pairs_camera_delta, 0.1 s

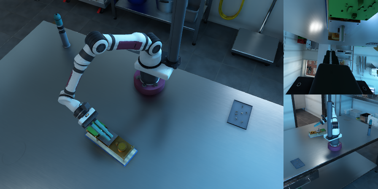R -139 179 1094, 74 68 -1, 61 -66 45, 6. Camera 1128, 0 -58 -82

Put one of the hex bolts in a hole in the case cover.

position x=-34 y=-15 z=+15 rotation rx=-5.7 ry=+1.8 rz=+2.6 grip=-6
